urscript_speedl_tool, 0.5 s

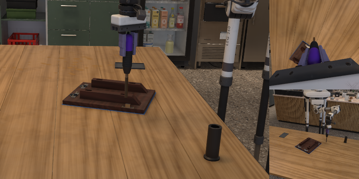R -6 339 1424, 1 100 0, -77 1 -64, 32. Base. Camera 591, 1 31 95, 100 -5 0

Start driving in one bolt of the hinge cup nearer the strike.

speedl(in_tool([-0.220, 0.028, 0.028, 0.00, 0.00, 0.42]), a=5)
rq_move(255)
set_base([0.000, 0.000, 0.000])
